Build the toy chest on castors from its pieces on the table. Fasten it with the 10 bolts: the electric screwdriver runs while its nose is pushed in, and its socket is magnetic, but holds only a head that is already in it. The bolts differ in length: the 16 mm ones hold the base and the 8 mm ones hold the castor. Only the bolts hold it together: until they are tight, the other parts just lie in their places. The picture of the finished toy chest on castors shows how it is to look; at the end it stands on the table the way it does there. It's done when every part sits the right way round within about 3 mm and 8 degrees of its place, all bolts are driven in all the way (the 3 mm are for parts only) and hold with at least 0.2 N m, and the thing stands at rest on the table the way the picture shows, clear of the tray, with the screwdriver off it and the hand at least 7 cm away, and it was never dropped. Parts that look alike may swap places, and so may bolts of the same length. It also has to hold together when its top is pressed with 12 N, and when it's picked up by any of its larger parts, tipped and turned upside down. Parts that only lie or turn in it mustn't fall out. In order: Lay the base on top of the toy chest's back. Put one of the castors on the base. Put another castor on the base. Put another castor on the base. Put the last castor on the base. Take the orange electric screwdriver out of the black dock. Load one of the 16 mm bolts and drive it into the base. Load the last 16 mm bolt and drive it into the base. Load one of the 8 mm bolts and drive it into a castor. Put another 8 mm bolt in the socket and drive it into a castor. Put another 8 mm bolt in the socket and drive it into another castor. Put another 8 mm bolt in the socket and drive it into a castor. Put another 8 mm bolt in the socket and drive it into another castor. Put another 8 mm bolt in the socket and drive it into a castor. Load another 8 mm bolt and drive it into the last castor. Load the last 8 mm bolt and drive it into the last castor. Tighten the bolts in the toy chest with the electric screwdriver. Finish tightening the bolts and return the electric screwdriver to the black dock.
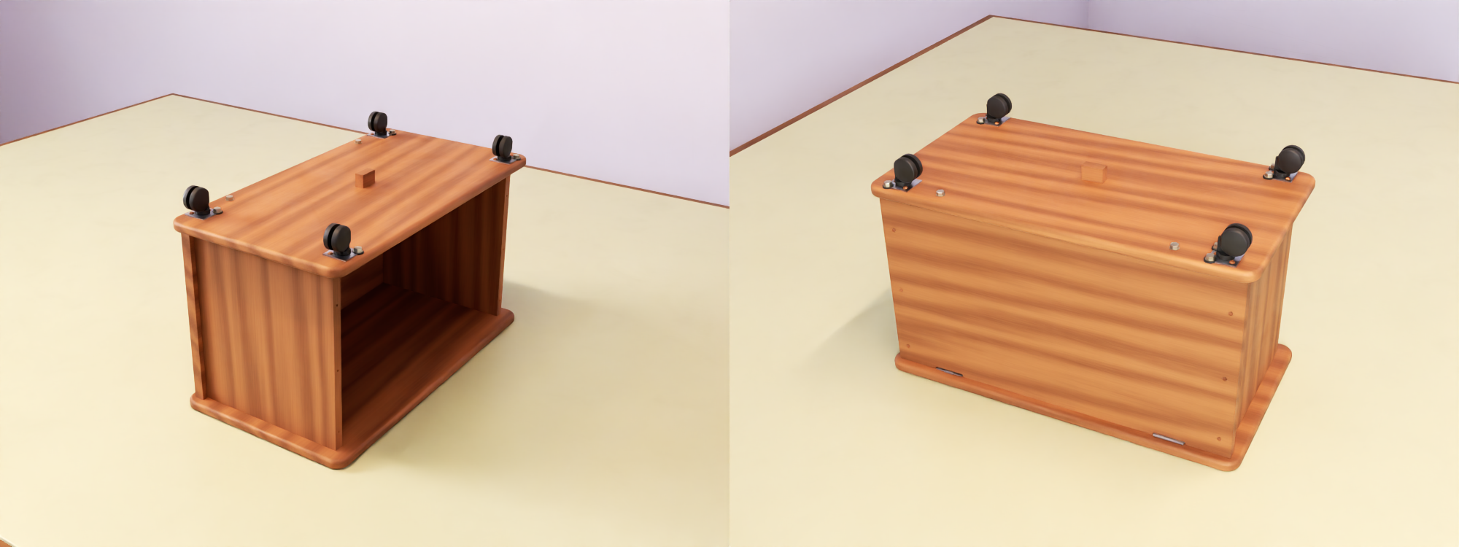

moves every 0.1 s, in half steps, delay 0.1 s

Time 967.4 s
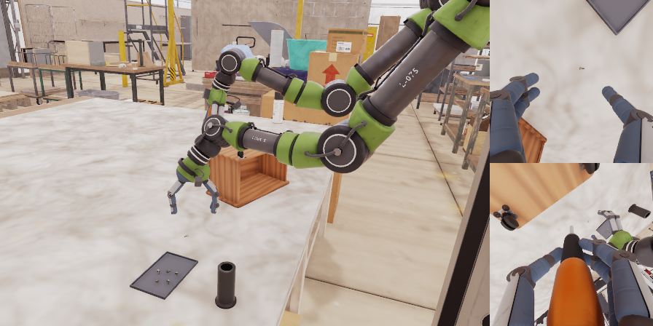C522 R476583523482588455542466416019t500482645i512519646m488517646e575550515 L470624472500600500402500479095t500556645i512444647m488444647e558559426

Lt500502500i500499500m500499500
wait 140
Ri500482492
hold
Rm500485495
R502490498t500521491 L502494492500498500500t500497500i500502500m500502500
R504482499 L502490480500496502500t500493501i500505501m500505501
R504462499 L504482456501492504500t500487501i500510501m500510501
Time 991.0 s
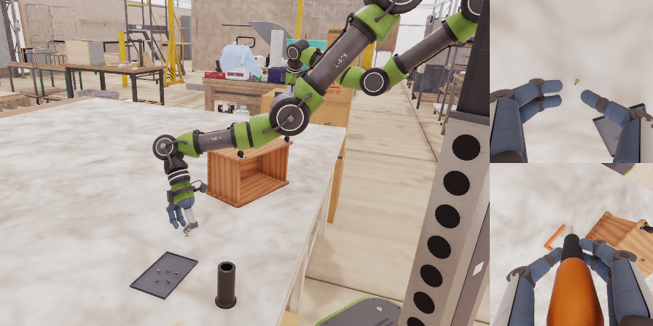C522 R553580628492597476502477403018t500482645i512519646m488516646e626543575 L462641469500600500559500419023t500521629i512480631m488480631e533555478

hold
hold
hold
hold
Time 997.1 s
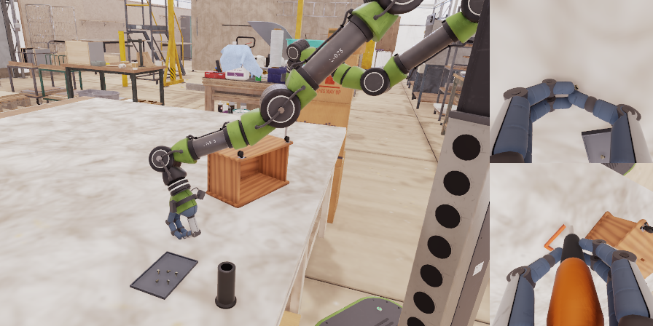C522 R552580628492597476502477403018t500482645i512519646m488516646e625543575 L463646467500600501575501434000t500505626i512495629m488495629e526549476

Lt500498500
hold
Li500501500m500502500
Lt500500501m500501500
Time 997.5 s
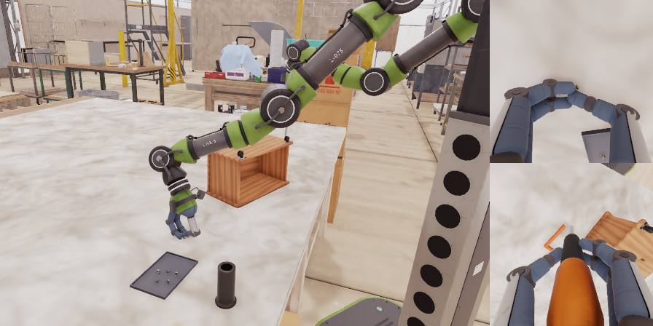C522 R552580628492597476502477403018t500482645i512519646m488516646e625543575 L463646467500600501575501434000t500504626i512496629m488495629e526549476

L504496499
L504488499
L506480499
L506474499t500499500m500502500
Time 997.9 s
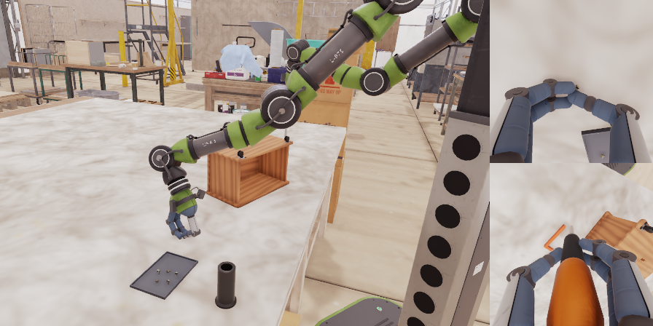C522 R552580628492597476502477403018t500482645i512519646m488516646e625543575 L463646467500600501575501434000t500504627i512496629m488495629e527550476

L506472499
L504470499i500501500
L504474499
hold
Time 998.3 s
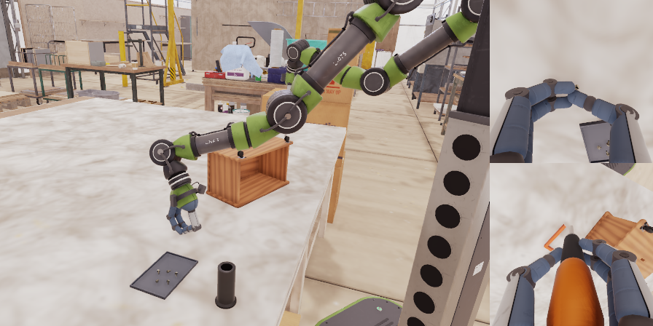C522 R552580628492597476502477403018t500482645i512519646m488516646e626543575 L463641467500600501575501434000t500504628i512496630m488495630e531553476

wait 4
Li500501499
hold
hold
hold
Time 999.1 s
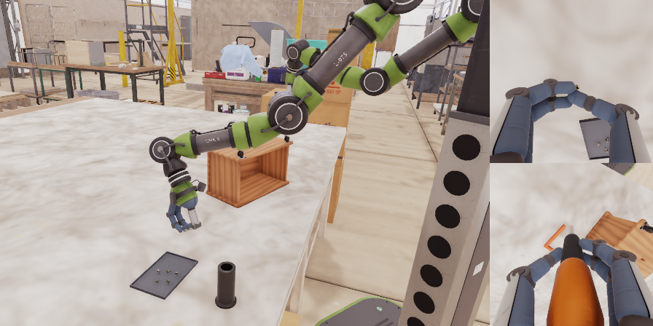C522 R552580628492597476502477403018t500482645i512519646m488516646e625543575 L463640467500600501575501434000t500504628i512496630m488495630e532554476

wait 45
R510492502 L502490498
R517486505 L500482500
R530470516 L479464512497508506500
R544456525 L456448528492518511500
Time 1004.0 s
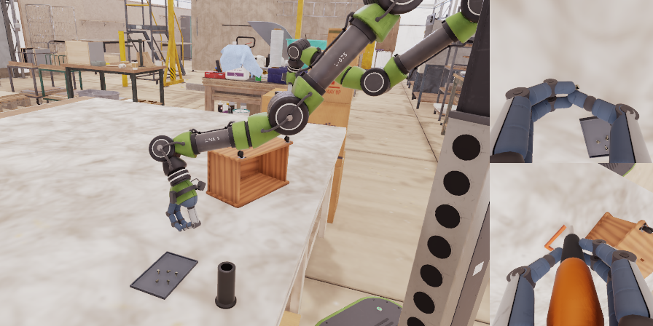C522 R554579629492597477502477403018t500482645i512519646m488516646e626543575 L463639467500600501575501434000t500504628i512496630m488495630e532554476

R558438538 L430432545486526518500
R570430546 L416424557484532521500
R571428544 L410422564484534521500
R564432539 L414424567482536521500
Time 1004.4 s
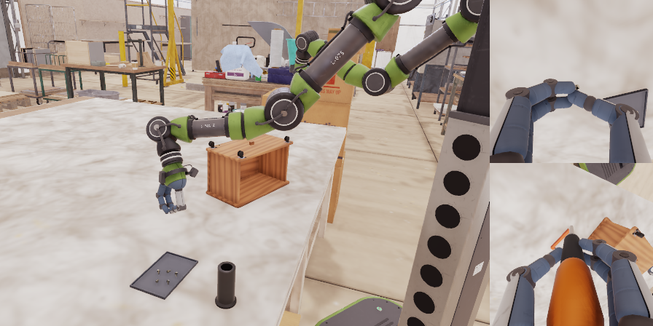C522 R563569635492597477502477403018t500482645i512519646m488516646e629544578 L451628475489599494564502423000t500504628i512496630m488495630e530552481

R548444528 L417426569482538521500
R533458519 L421424572481538523500
R521476508 L423422581479540522500
L429422590479540522500
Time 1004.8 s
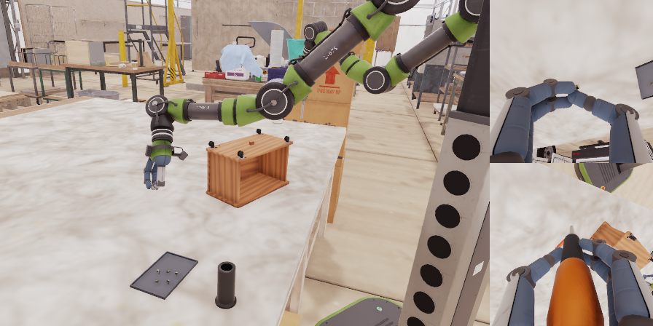C522 R571561640492597477502477403018t500482645i512519646m488516646e631542582 L436615487475596488546500411000t500504628i512496630m488495630e525547489

L438422600478540520500m500502499
L446424608478540520500
L458426612478540520500
L465430616478540520500
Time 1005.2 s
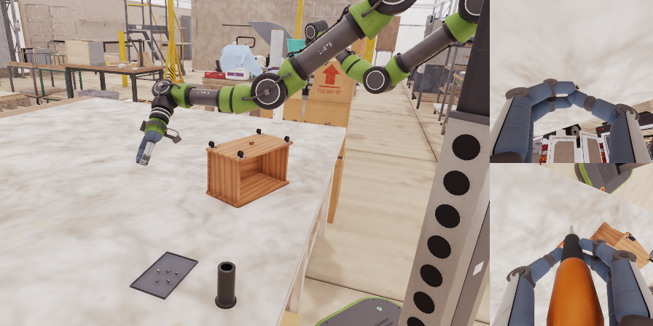C522 R571560640492597477502477403018t500482645i512519646m488516646e631542583 L425603504461590483524492403000t500504628i512496630m488495630e523542498

L476432615478542518500
L481432617476542518500
L492432617476542518500
L499434618474540517500
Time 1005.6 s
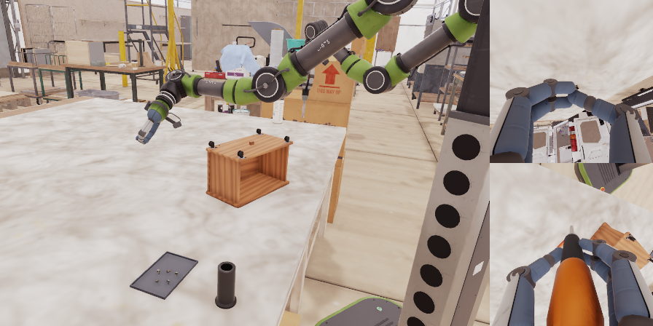C522 R571560640492597476502477403018t500482645i512519646m488516646e631542583 L420591524447583483501480402000t500504628i512496630m488495630e525540508

L509438620474540517500
L517442622474540517500
L529444624472542517500
L539448626472542517500
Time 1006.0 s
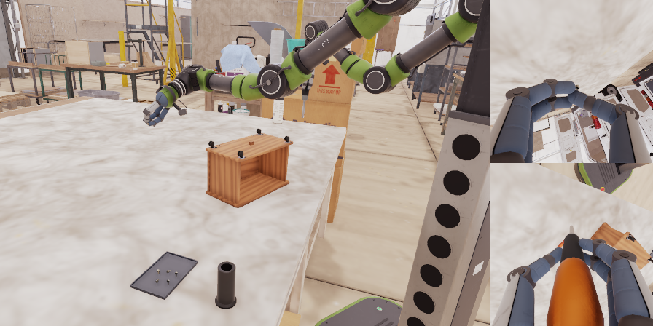C522 R571560640492597476502477403018t500482645i512519646m488516646e631542583 L421581545435575485481465408000t500504628i512496630m488495630e529539517

L549454628471540515500
L555460625471540515500
L562470620471540515500
L567480615470540517500
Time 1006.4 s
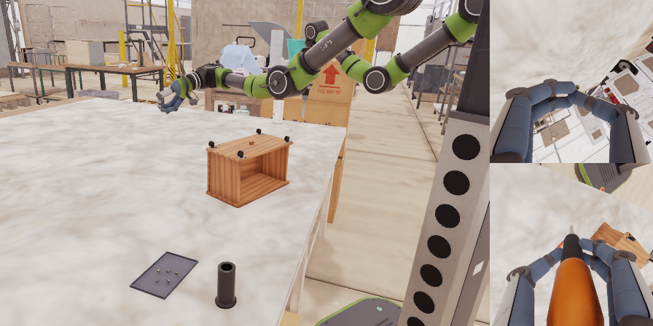C522 R571560640492597476502477403018t500482645i512519646m488516646e631542583 L428573567426566489464447423000t500504628i512496630m488495630e537540524

L574486612470540517500
L578488611468540516500
L585494608468540516500
L591498607466538516500
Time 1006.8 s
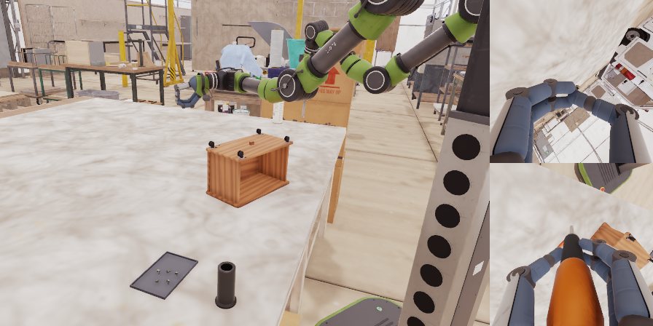C522 R571560640492597476502477403018t500482645i512519646m488516646e631542582 L441571586418558496454431444000t500504628i512496630m488495630e546543529

Ri500484494 L598508603466538516500
L606516594466538516500
L611522587466538516500
L614526583466536516500
